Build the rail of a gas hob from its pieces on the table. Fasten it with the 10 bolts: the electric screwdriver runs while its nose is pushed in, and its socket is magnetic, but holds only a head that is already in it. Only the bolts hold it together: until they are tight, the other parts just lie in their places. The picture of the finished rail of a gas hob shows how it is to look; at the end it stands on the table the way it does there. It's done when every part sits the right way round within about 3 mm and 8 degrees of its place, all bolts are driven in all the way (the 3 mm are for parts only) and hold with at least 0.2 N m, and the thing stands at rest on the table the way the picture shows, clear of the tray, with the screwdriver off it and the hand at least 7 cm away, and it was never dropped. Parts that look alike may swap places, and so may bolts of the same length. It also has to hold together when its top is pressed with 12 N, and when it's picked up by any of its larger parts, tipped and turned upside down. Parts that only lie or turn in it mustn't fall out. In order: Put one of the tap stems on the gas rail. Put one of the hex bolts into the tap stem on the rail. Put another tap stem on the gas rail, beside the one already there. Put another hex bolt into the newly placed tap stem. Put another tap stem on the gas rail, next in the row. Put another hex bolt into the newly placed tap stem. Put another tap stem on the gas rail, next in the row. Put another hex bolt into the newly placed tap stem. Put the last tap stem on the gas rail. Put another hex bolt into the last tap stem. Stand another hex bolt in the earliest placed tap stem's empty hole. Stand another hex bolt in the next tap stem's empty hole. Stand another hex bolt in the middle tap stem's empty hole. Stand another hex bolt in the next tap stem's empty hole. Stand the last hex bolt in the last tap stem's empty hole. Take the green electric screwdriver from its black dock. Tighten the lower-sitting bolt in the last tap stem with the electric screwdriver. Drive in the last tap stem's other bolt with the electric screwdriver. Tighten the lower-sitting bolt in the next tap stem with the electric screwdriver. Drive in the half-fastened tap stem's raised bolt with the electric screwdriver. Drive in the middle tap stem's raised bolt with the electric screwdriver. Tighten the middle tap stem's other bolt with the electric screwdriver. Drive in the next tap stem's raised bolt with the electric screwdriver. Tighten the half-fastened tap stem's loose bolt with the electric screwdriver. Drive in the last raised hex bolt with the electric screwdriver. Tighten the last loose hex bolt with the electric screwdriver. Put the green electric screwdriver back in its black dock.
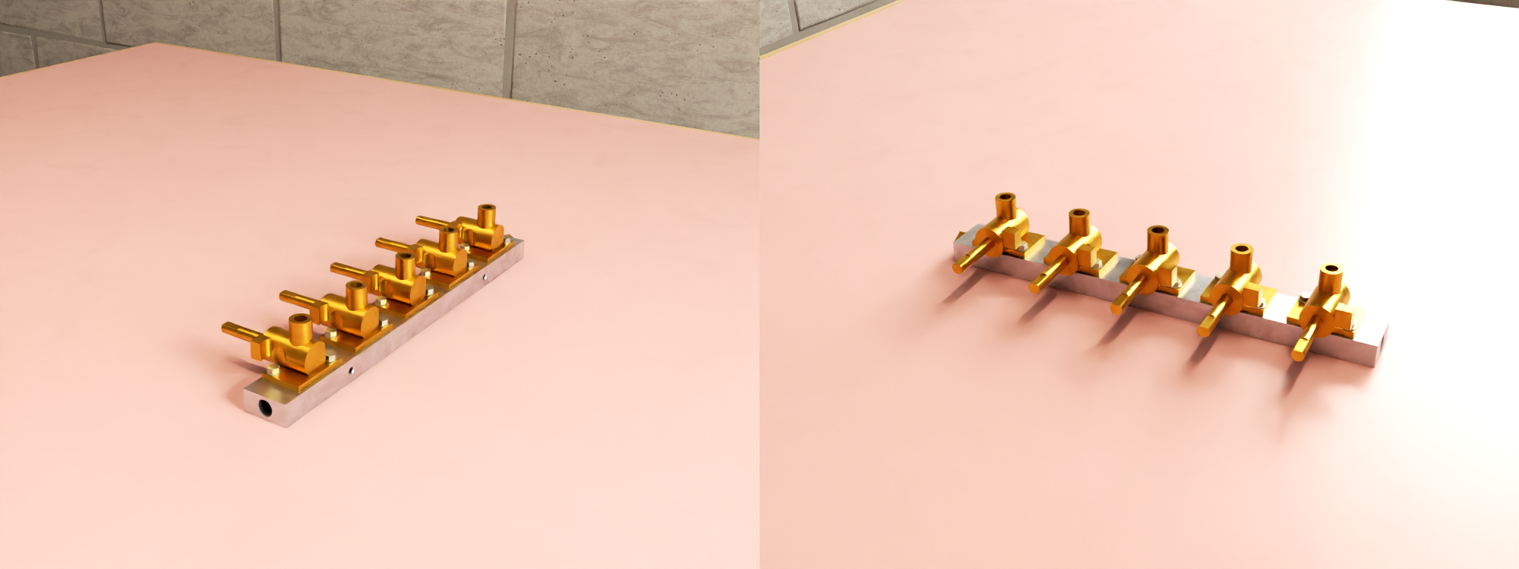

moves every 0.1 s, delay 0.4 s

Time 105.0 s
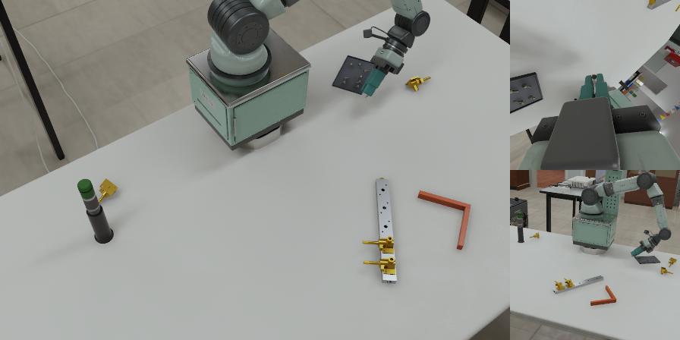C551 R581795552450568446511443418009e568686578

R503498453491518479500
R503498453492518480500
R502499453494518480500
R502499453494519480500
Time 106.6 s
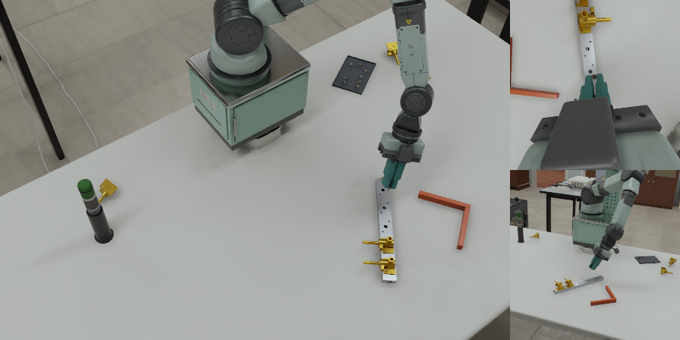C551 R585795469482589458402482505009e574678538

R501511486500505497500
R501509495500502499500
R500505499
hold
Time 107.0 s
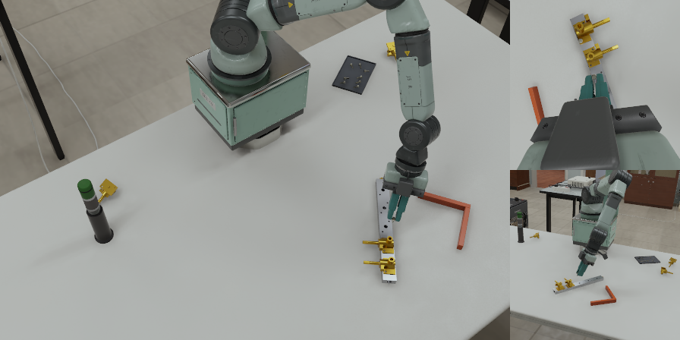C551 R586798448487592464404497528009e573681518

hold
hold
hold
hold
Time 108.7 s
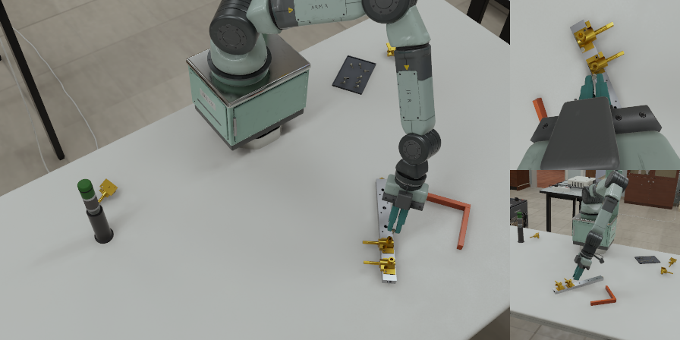C551 R586802445487593465406500533009e573685514

R501506500
R500505500
R500506501
R500506501
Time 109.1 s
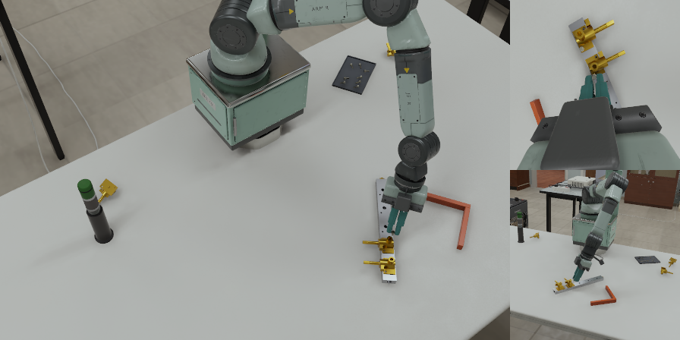C551 R586804445487593465406499533009e574686513

R500506500
R501505500
R501504500
R500503500
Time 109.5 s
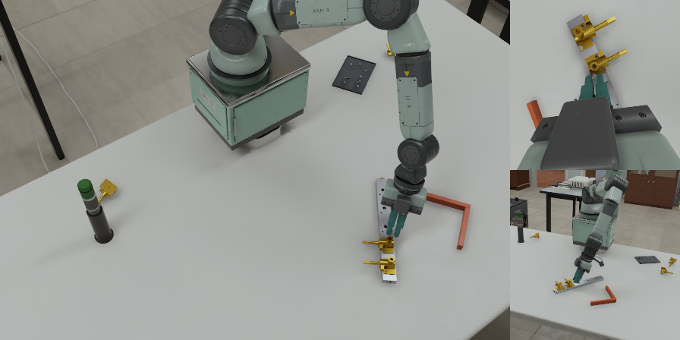C551 R586807445487593465406500533009e574688513

R499502500
R499502500
R500503500
R500503500
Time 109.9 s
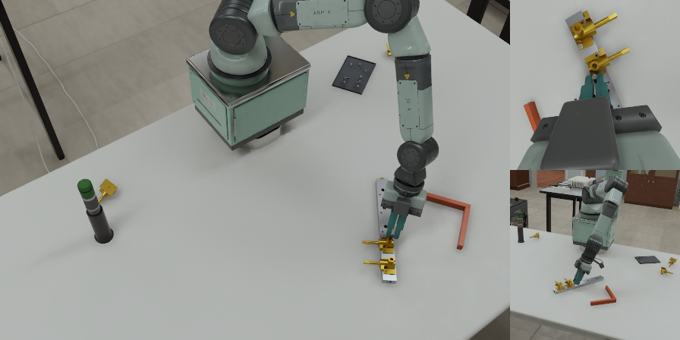C551 R587809445487593465406500533009e575690513

R500502500
R500502500
hold
hold
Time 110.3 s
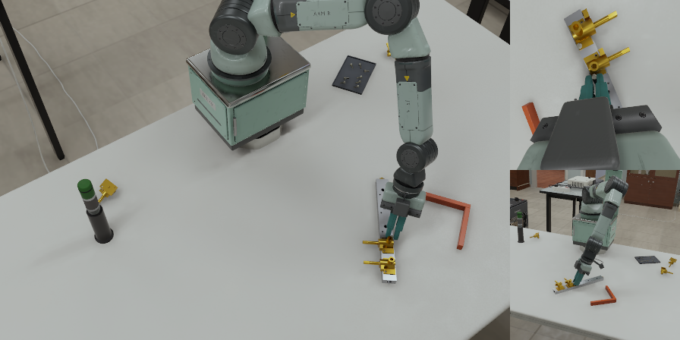C551 R586810445487593465406500533009e575691512

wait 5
R500500500500500499514
R500500500500500499504
R500499500500500500500
R501496501
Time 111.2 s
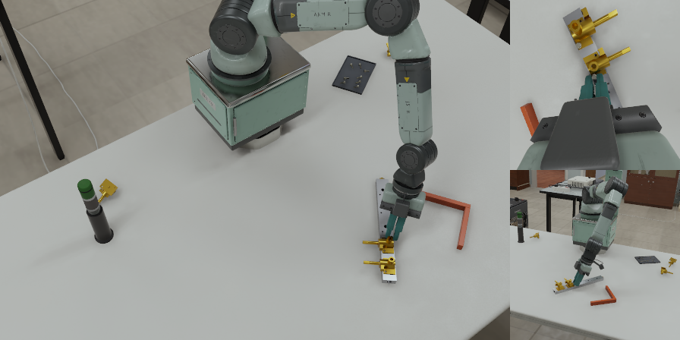C551 R586811445487593465406500533009e575692512

R501492503
R501489504
R501487505500500500526
R502488505
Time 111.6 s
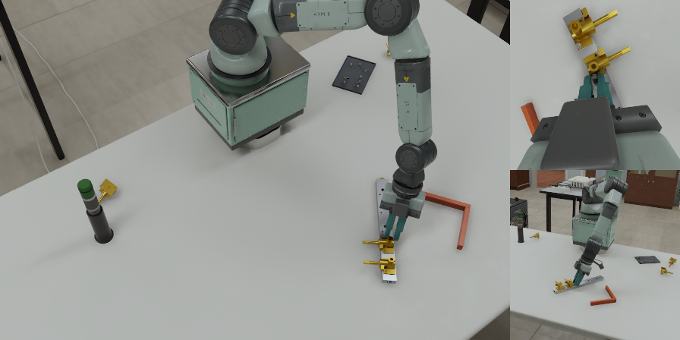C551 R586810445488593465406500533013e575691512

R502491504
R501495502
hold
hold
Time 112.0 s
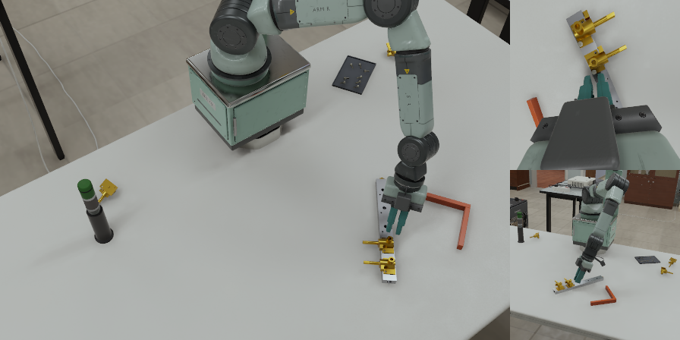C551 R587805447488593465406500533015e574688514

hold
hold
hold
hold
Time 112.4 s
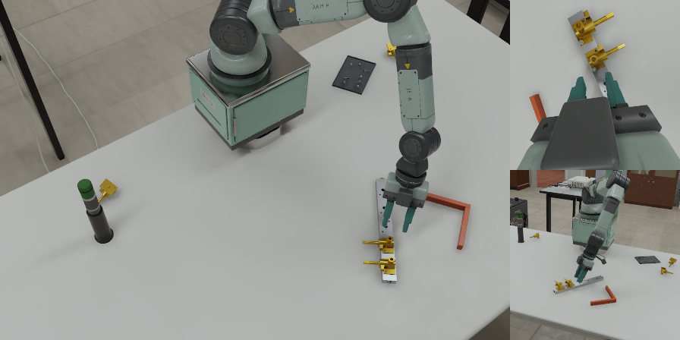C551 R587804447488593465406500533039e574686516

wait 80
R500497501500500500515
R501490503501499501500
R506484508503499502500
R513481518505498504500
R521481529508496506500
R527486537511495508500
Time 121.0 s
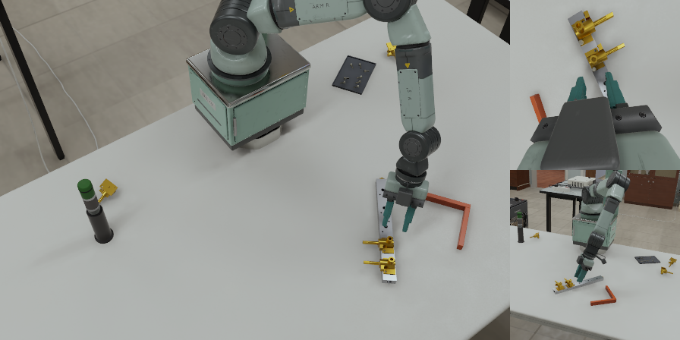C551 R587803448488593465406500533042e574685516

R531490543513495508500
R530495547514495508500
R529497547515495508500
R529499549517494508500
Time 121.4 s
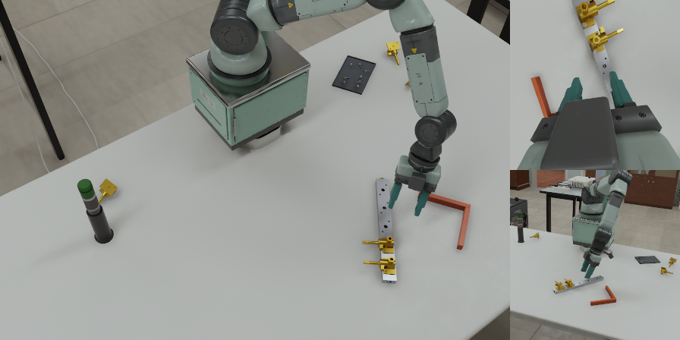C551 R594795457483595473405491528054e573681520

R526500549518494508500
R525502551520495507500
R522503551520495505500
R520504553521495504500
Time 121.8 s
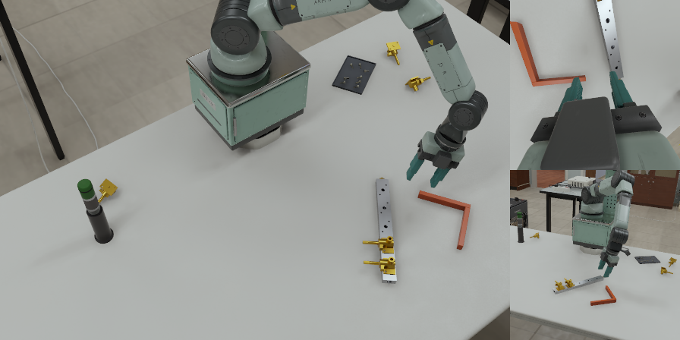C551 R607792477472596491405474517054e575683523

R519505553522495502500
R516506553522496501500
R514506554523496500500
R513507555523496499500
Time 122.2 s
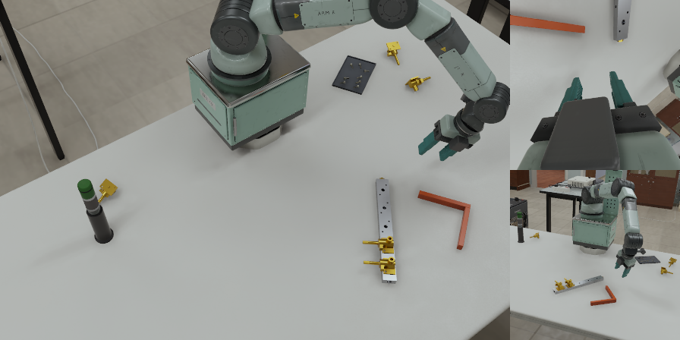C551 R617793500463592515407462499054e578692521

R512508555523497497500
R509508555523497496500
R508508554522497496500
R507510556522497495500
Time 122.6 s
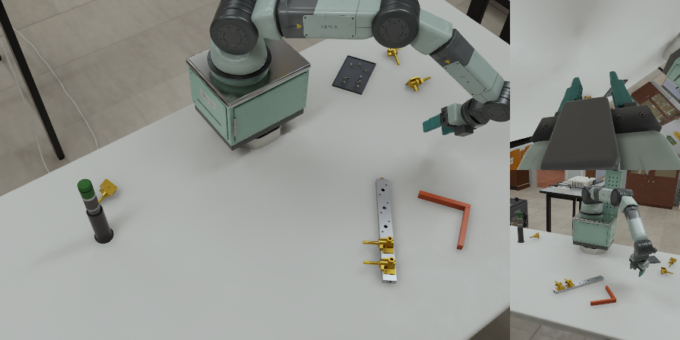C551 R623795523459581541409464480054e580704519

R506511554520498495500
R504513553519498495500
R502515547517499495500
R500516539513499496500
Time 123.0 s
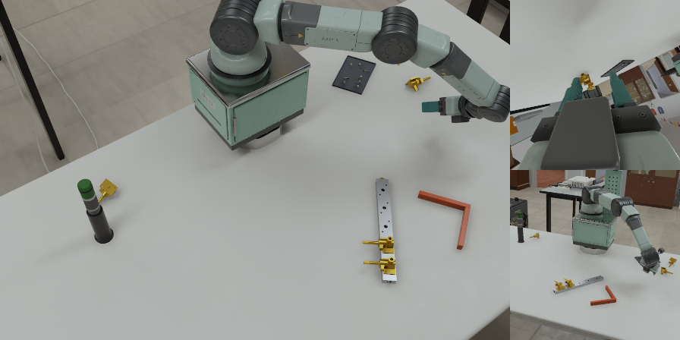C551 R627798547460566564409478466054e582715520

R498514528509499497500
R497511518506500498500
R498507509503501499500
hold
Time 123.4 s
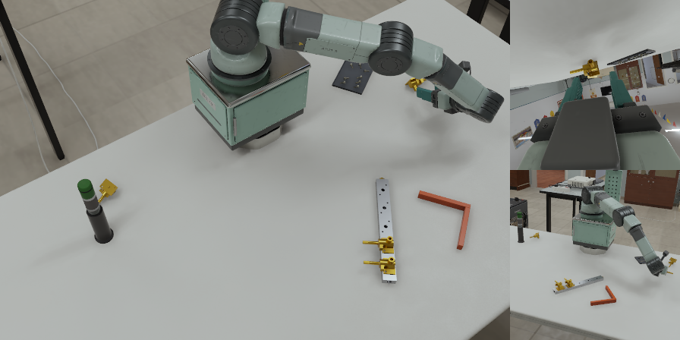C551 R628804568462549578409494459054e583729524

hold
hold
hold
hold
